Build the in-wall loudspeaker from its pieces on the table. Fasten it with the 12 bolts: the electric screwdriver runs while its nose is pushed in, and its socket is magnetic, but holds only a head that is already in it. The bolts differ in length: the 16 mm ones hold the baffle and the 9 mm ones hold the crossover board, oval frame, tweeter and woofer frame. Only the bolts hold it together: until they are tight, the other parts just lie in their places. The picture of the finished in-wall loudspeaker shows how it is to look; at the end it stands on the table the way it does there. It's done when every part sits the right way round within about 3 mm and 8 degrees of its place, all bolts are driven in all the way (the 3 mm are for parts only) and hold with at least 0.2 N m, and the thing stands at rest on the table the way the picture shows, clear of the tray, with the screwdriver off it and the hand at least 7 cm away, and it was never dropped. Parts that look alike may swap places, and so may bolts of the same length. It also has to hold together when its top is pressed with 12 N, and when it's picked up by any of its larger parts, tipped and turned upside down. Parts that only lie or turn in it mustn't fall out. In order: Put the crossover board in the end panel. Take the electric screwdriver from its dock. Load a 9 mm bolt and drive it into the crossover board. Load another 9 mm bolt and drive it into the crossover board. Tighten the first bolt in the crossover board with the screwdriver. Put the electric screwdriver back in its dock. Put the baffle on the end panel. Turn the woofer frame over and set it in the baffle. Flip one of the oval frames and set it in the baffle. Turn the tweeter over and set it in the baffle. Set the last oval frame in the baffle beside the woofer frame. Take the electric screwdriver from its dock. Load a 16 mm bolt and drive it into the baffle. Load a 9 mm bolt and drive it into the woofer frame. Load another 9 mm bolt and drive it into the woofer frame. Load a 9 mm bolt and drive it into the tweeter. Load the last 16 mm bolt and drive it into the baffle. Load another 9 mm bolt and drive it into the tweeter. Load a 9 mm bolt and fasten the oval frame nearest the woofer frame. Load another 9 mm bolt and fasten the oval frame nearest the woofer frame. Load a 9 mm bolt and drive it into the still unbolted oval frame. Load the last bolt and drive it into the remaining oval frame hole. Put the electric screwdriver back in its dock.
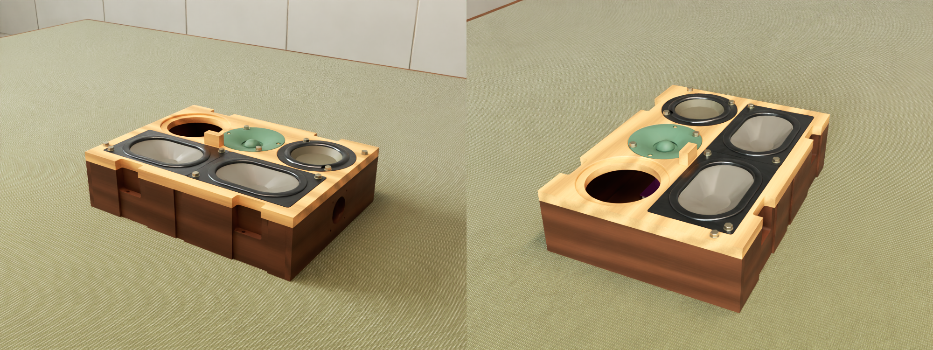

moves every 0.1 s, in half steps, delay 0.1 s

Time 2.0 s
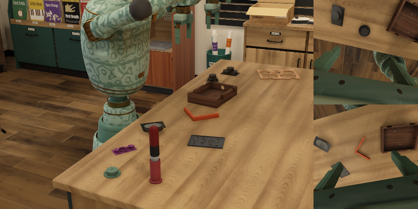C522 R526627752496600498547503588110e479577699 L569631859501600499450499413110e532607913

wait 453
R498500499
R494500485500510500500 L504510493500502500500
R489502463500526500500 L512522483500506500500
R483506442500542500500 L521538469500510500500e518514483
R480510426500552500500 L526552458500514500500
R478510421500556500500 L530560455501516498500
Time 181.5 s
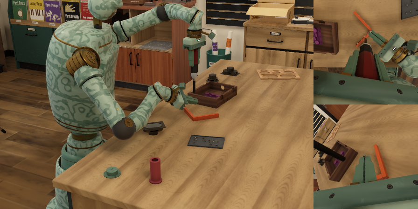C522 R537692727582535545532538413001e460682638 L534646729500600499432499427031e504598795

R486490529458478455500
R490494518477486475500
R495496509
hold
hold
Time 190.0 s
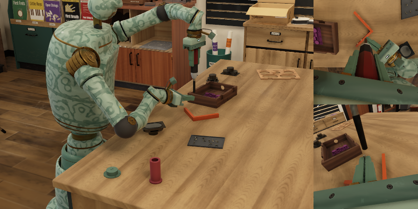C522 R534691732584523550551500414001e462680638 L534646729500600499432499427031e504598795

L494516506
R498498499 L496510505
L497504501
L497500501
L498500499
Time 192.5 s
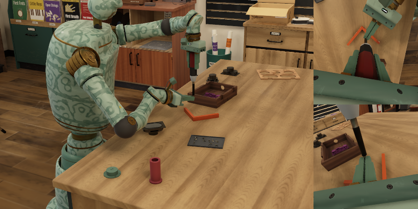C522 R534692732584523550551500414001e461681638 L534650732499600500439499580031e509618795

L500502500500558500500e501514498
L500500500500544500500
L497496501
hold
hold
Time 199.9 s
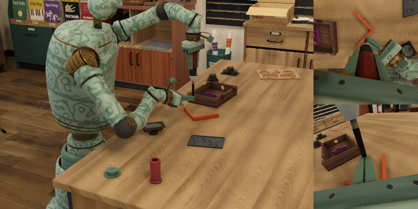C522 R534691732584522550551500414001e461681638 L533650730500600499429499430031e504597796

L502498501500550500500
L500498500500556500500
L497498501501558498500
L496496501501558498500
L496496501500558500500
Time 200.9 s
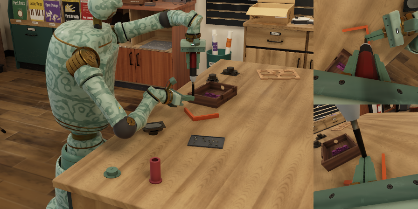C522 R534691732584523550551500414001e461681638 L533650731499600500402499519031e507607796

L497496501498558499500
L496498501500558500500
L496498499500558500500
L496498499500558500500
L498498499500556500500
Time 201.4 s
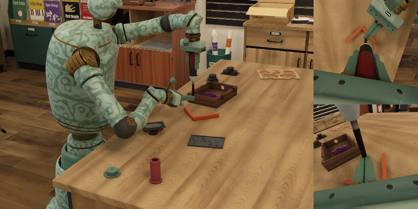C522 R534691732584522550551500414001e461681638 L533650732499600501430499571031e509614796

L498498499498556499500
L498498499498556499500
L498496499500536500500
L498492499
L498492499498502499500
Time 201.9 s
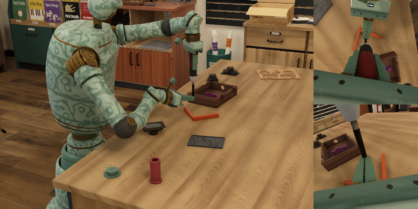C522 R534691732584523550551500414001e461681638 L534650732499600501465498594031e509617795

hold
hold
hold
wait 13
R497500501500500500514
R497502501500500500508
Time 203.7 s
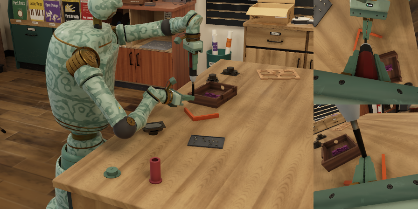C522 R534691732584522550551500414013e461681638 L534650732499600501466499594031e509617795

hold
R500498500
hold
R496496499 L503490505500496500500
R491496495 L508476513500490500500
R484494492 L525478533500476500500
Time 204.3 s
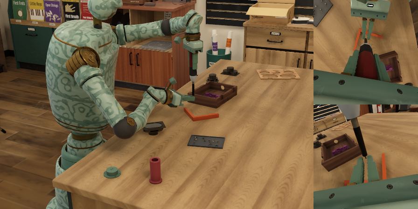C522 R534691732584522550551500414009e461681638 L534649732499600501465499594031e509617795

R478492489 L544496559500458500500
R478492489 L555510575500446500500e499508546
R478492491500500500503 L560514581500440500500
R490496505508502509503 L556514578500440500500
R508498528520504523495 L556510578501442498500
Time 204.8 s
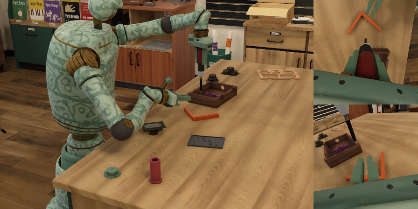C522 R529690730584522550551500414012e458682635 L545650748498600500432499573031e508616805

R524500554534506539500 L558512580501442498500
R536502571542508550495 L560514581500442500500
R539502578548510558500 L560514581500440500500
R537502580551510561500 L556514578501442498500
R536500582549514563500 L549520567501450498500
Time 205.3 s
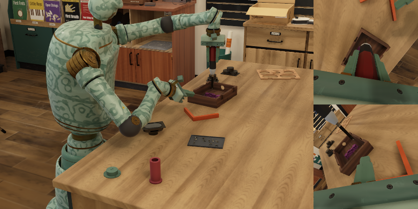C522 R536690747574537555534550421000e468684654 L562654771499600499402499520031e507617812

R539500580544518563500 L537532548500462500500
R538500582542520564500 L522544528502476501500
R536500582542520564500 L508552513
R529508566535516554500 L499548504
R520524547523510537500 L498540499
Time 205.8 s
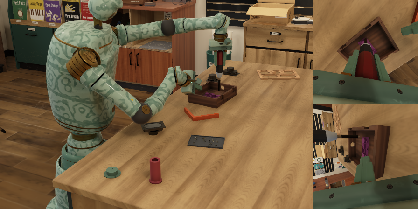C522 R547689769557552563482583448000e477679678 L569666780499600500400499496031e508623813

R511534525514506521500 L499528497
R504538508 L499514497
R500532500
R498520499 L496496499
R498514499
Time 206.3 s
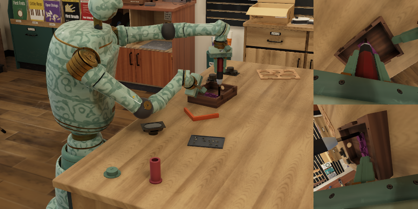C522 R549697774552554566468584456000e476680681 L569672780499600500400499496031e508626813

R498512499
R500510500
R499508502
R499508502
hold
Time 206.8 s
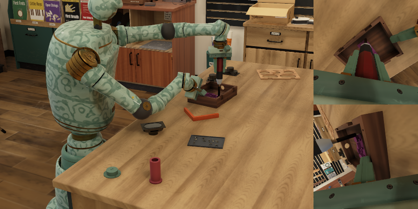C522 R549699774552554566469584456000e476680681 L569671780499600500400499496031e508626813

hold
hold
hold
hold
R501512503
R501514503
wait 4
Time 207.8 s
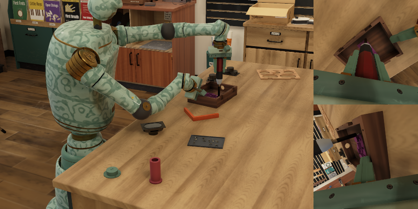C522 R549699774553553566469585457000e475680681 L569671780499600500400499496031e508626813

hold
hold
hold
hold
hold
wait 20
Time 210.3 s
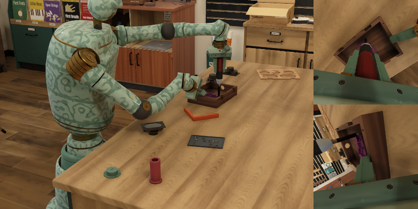C522 R549699774553553566469585457000e475680681 L569671780499600500400499496031e508626813

hold
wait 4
L501498503
L499502508
L498504512
L499504508
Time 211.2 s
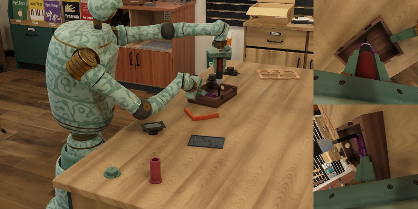C522 R549699774553553566469585457000e475680681 L569672781499600500400499496031e508626814

L501502504
L501502503
hold
L500500500
L500500500
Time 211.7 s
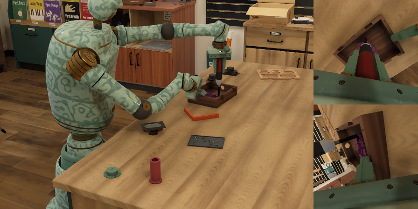C522 R549699774553553566469585457000e475680681 L569673781499600500400499496031e507627815

hold
L502500501
L502502501
L500502500
L499502502
L501502503
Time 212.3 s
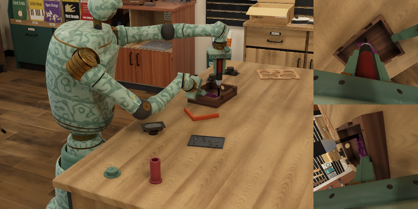C522 R549699774553553566469585457000e475680681 L569673781499600500400499496031e507627815

hold
hold
L500498500
hold
hold
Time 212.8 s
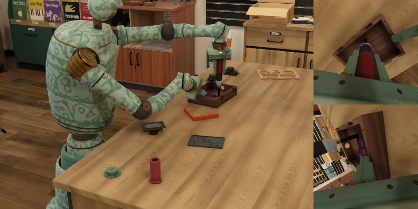C522 R549699774553553566469585457000e475680681 L569674781499600500400499496031e507627815

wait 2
L499500502
L499506502
L502508501
L502508501
L502510501
hold
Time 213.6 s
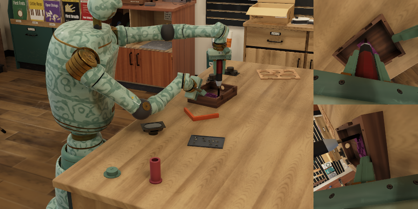C522 R549699774553553566469585457000e475680681 L569675781499600500400499496031e507628815

hold
L499508502
hold
hold
L502506501
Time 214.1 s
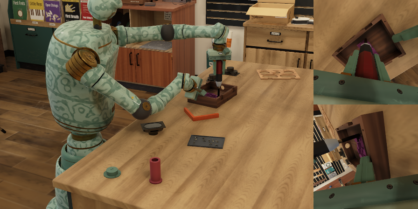C522 R549699774553553566469585457000e475680681 L569675781499600500400499496031e507628815

L502508501
hold
hold
hold
hold
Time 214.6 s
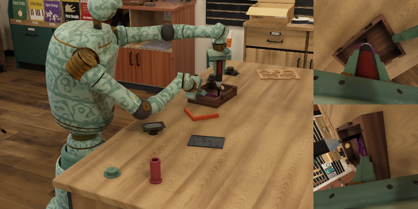C522 R549699774553553566469585457000e475680681 L569675781499600500400499496031e507628815

hold
hold
hold
hold
hold
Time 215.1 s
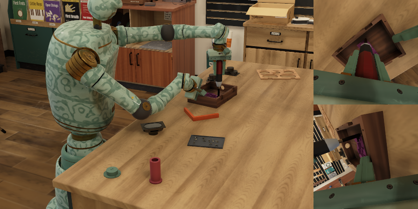C522 R549699774553553566469585457000e475680681 L569675781499600500400499496031e507628815

hold
hold
hold
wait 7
L500508500
L500510500
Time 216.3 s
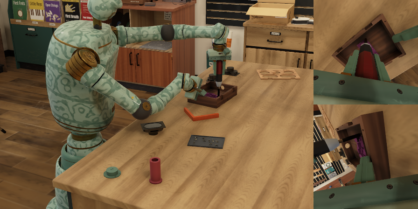C522 R549699774553553566469585457000e475680681 L569675781499600500400499496031e507628815

L500512500
hold
L502510501
L501510503
hold
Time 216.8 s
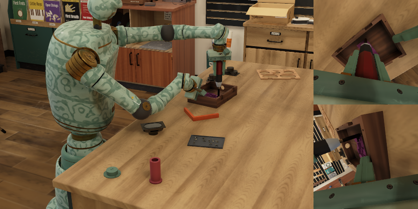C522 R549699774553553566469585457000e475680681 L569676781499600500400499496031e507629815

L499510502498498499500
L500510500
hold
hold
L502510501
